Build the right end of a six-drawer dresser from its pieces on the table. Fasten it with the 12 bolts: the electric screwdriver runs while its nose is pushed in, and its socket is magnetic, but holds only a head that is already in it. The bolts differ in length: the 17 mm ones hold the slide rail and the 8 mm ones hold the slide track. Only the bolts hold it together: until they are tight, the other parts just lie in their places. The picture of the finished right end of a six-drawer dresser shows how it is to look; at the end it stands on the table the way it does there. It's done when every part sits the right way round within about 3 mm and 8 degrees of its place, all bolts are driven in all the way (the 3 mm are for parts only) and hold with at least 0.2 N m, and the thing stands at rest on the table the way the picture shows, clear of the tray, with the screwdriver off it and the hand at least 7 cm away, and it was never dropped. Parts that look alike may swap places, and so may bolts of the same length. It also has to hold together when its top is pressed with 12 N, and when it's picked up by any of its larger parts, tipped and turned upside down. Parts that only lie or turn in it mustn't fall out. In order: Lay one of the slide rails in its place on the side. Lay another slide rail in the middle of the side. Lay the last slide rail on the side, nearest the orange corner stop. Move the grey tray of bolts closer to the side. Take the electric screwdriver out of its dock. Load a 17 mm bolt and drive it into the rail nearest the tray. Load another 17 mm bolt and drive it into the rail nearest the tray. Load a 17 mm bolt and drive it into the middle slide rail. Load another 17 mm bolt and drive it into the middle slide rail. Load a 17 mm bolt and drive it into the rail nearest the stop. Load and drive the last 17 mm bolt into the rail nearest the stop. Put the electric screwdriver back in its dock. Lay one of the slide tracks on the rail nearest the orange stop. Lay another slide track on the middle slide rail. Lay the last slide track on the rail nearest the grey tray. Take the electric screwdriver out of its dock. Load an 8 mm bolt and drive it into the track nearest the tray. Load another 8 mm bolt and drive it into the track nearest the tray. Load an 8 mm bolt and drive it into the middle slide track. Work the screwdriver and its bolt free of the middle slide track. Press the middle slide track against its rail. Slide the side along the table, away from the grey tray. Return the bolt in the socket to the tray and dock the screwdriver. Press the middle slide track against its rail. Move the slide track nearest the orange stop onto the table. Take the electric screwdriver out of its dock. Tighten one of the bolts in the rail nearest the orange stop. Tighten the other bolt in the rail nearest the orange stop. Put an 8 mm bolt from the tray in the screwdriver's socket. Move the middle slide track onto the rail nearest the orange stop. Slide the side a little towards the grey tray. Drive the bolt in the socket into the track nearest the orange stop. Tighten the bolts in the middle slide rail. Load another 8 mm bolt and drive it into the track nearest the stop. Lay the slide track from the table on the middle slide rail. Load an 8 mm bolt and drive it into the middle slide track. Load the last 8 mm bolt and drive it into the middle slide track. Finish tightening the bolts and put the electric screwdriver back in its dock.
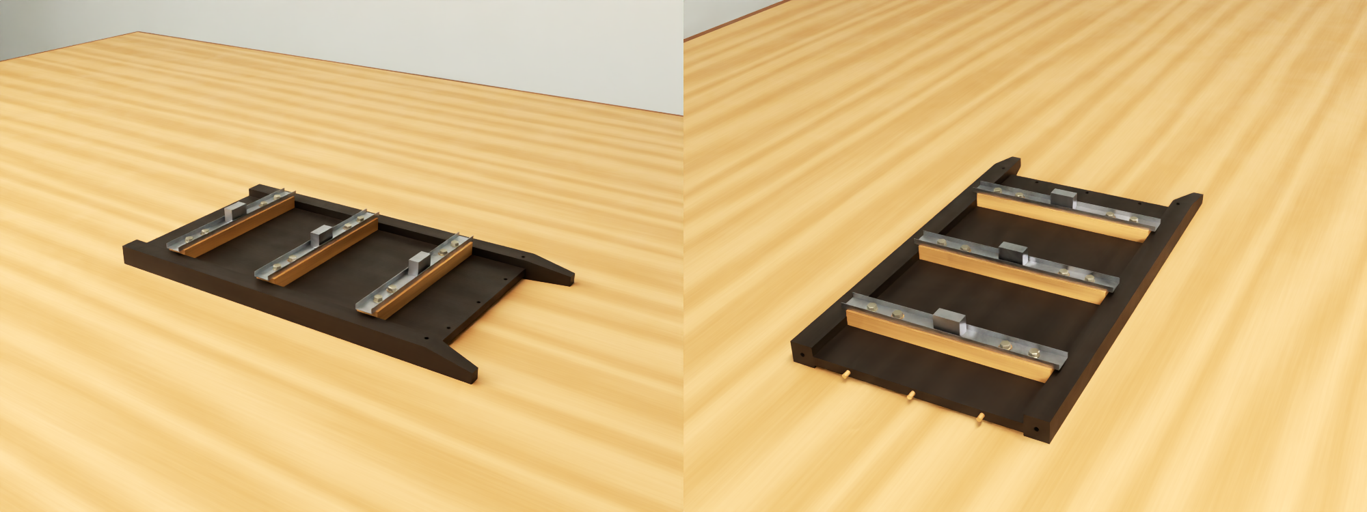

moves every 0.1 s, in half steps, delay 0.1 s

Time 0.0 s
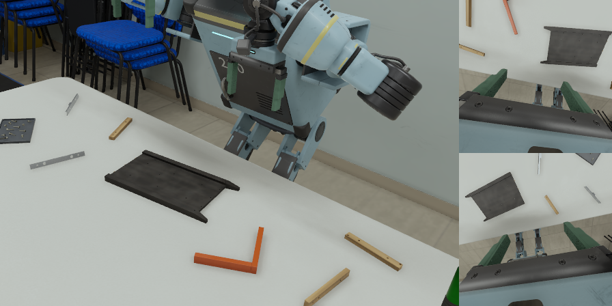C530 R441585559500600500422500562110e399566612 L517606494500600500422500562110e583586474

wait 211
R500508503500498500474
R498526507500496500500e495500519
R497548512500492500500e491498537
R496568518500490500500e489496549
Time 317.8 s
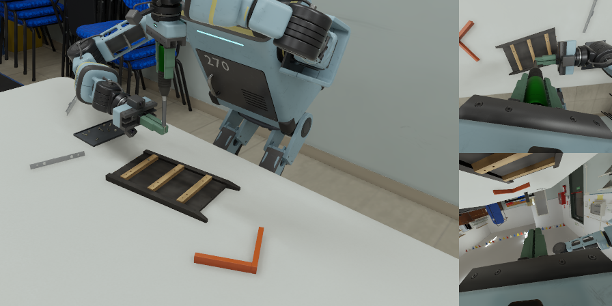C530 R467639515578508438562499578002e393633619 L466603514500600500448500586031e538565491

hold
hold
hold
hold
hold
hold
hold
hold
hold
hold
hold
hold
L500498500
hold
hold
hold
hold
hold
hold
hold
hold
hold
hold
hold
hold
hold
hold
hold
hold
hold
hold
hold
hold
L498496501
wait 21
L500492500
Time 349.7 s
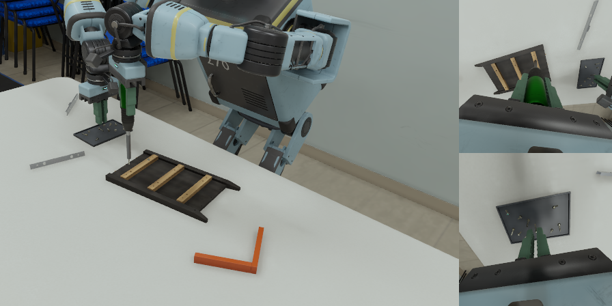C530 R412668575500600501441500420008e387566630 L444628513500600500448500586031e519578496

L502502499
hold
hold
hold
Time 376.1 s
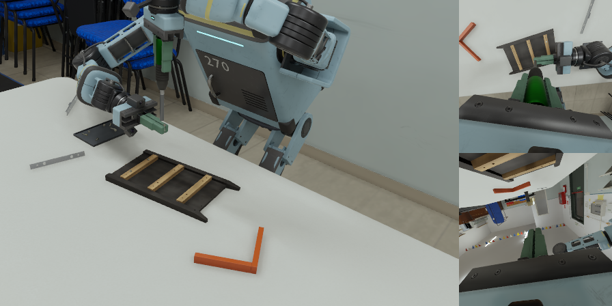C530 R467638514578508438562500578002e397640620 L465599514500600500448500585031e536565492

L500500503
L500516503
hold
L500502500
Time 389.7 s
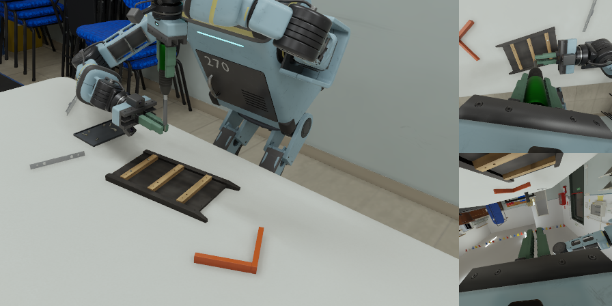C530 R466638515578509438562500578008e396640620 L467602515500600500448500585031e538566491

R449488549511500507500
R438490563522500516500 L501504502
R437496579538502526500 L506518508
R439506588551506536500 L511540511
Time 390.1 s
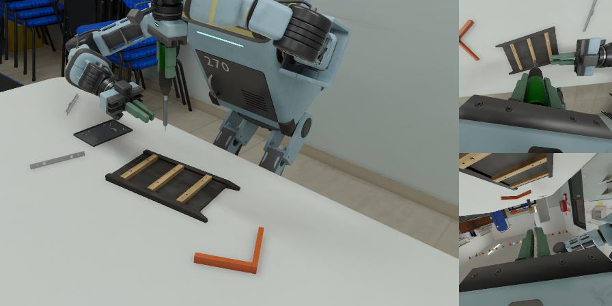C530 R454636526576522439563496578008e389631630 L467603515500600500448500586031e538566491

R437512592557508542500e462370552 L518564517
R434522591560510545500 L521574517
R431534591560514545500 L517558512
R430544589555516546500 L511538507
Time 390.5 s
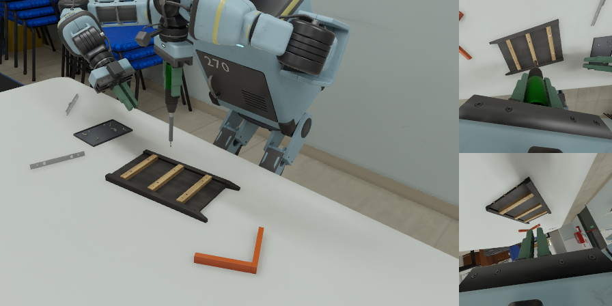C530 R441640546559566453571486569008e381606642 L471617518500600500448500585031e540572488

R433550587553516545500 L509530505
R438554583550516545500e500466503 L506528505e505508496
R438560583547516545500 L505528504
R438562580541516544500 L504526502
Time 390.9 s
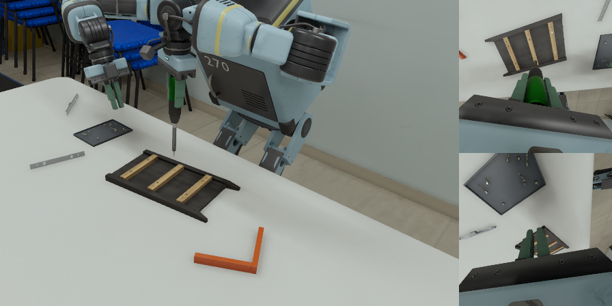C530 R427650564528594478584488553008e380597646 L472623519500600500448500585031e542576487

R448564570536514540500 L503526500
R462560555529512531500 L500520500
R481556527516506518500e499510483 L499516498
R495544509 L498512501
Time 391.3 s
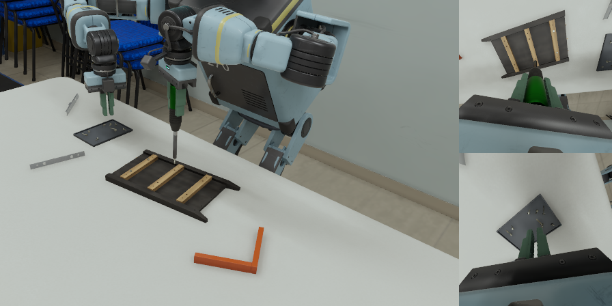C530 R417663577502600499590499543008e380597646 L473629519500600500448500585031e542578486

R500522500 L498506501
hold
hold
R500502500
hold
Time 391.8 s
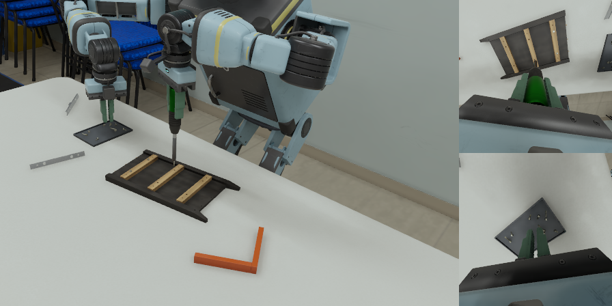C530 R417667578500600500590500543008e380598644 L472630520500600500448500586031e542579486

hold
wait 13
L500492500
L503484500
L503478500
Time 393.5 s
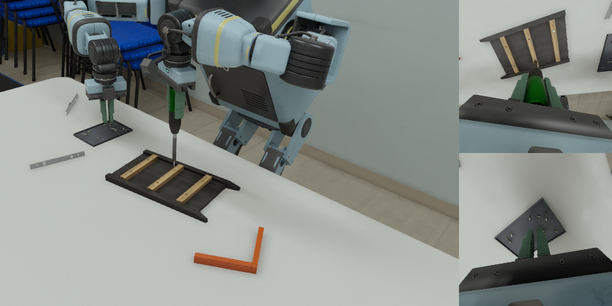C530 R417668578500600500590500543008e380598644 L472630520500600500448500585031e542579486

L500476500
L497488500
L498506501
L500518500
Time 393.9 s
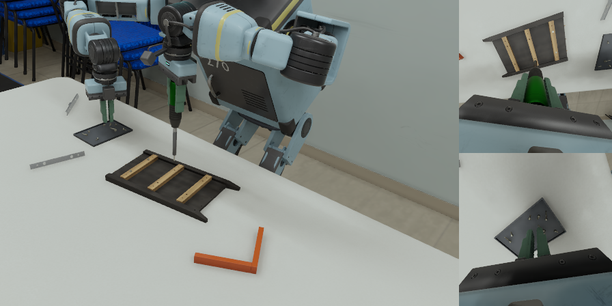C530 R417668578500600500590500543008e380598644 L473626520500600500448500586031e542577486

L500520500e500504500
L499514498
L500504500
hold
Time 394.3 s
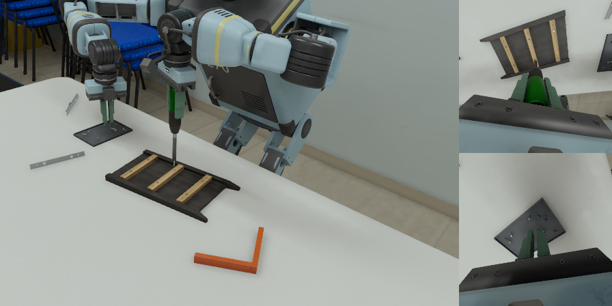C530 R417668578500600500590499543008e380599644 L472630520500600500448500586031e542579486

hold
hold
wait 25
L502502499
L505506496
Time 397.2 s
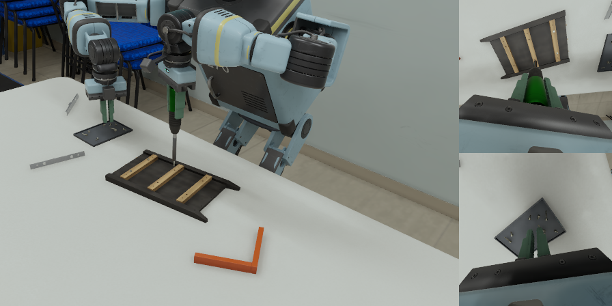C530 R417668578500600500590500543008e380599644 L472630519500600500448500586031e542579486

L505508496
L502508496
L502508499
L500508500
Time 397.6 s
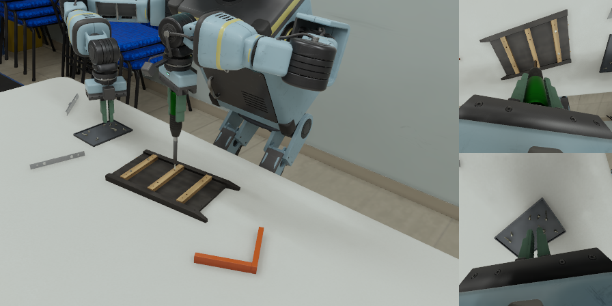C530 R417668578500600500590500543008e380599644 L473632519500600500448500585031e543580486

L500508503
L500508503
L500498500
hold
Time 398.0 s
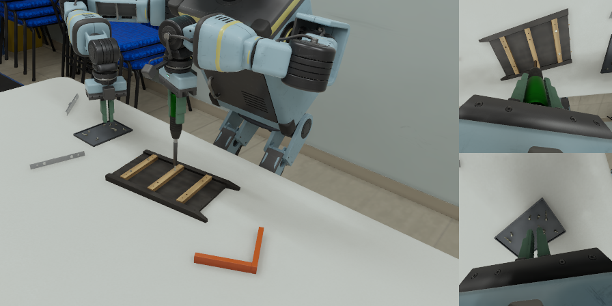C530 R417668578500600500590500543008e380599644 L473633519500600499448501585031e543581486

hold
hold
hold
hold
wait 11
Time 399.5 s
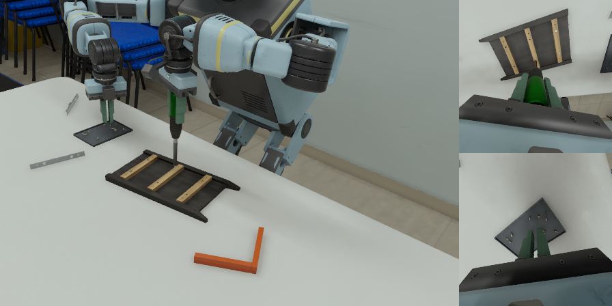C530 R417668578500600500590500543008e380599644 L473633519500600500448500586031e543581485

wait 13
L498494501
L498492501
hold
hold
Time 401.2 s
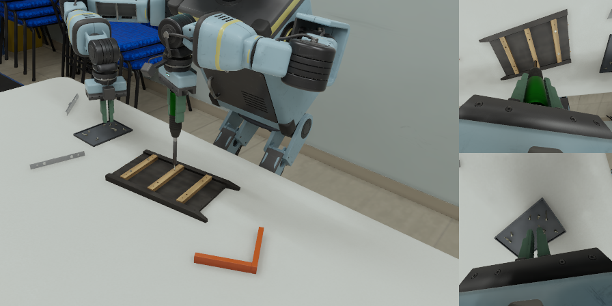C530 R417668578500600500590500543008e380599644 L473632519500600500448500585031e542580486

L501504502
L501508502
L503510500
L502510499
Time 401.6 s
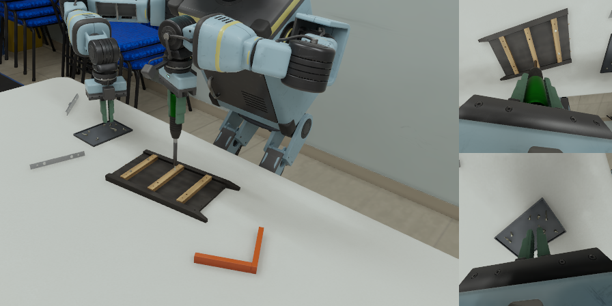C530 R417668578500600500590500543008e380599644 L473634519500600500448500586031e542581486

L500510500
L498510501
L498508501
L500498500
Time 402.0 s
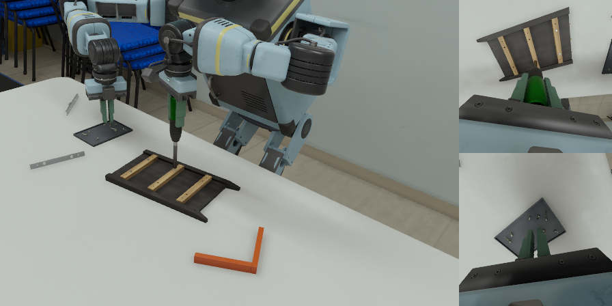C530 R417668578500600500590500543008e380599644 L473636519500600500448500586031e542582485

hold
hold
hold
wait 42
R500490500 L500500500
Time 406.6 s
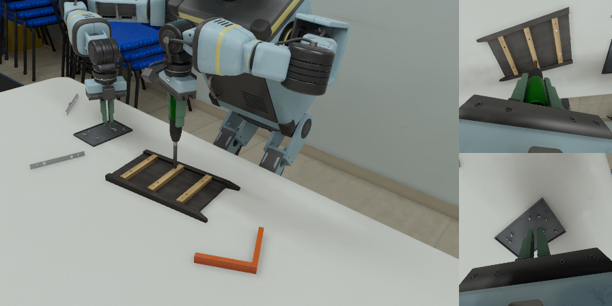C530 R417668578500600500590500543008e380599644 L473636519500600500448500586031e542582485

R497472500500498500500
R480462487500480500500
R453466468500450500500
R433484453500428500500
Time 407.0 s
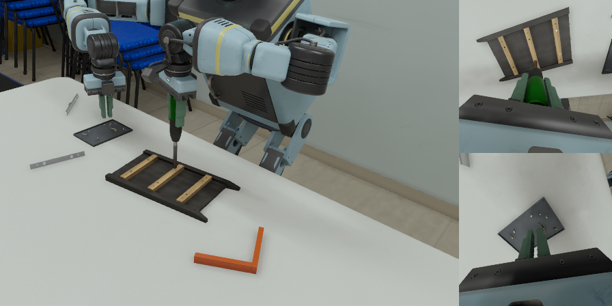C530 R415663577500600500588500548008e380597645 L473636519500600500448500586031e542582485

R428504447501424502500
R445524459501442502500e501504472
R474538480500470500500
R494534495
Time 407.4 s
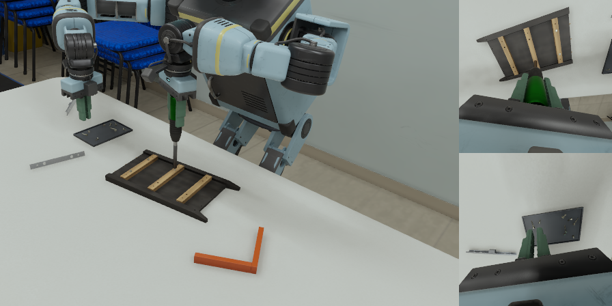C530 R402663567500600501554499584008e380597640 L473636519500600500448500586031e542582485

hold
R500504500
hold
hold
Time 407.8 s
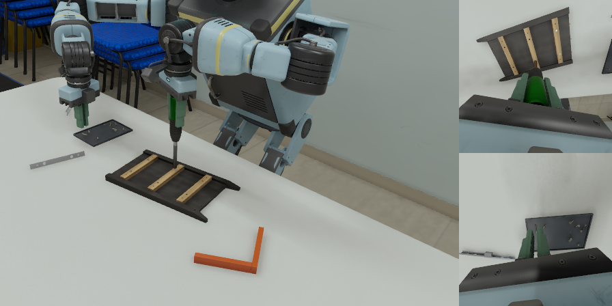C530 R401667566500600501551499586008e380598639 L473636519500600500448500586031e542582485

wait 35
R498506501 L500504500
R498514501 L500508500
R500518503 L500510500
R500518503 L500512500
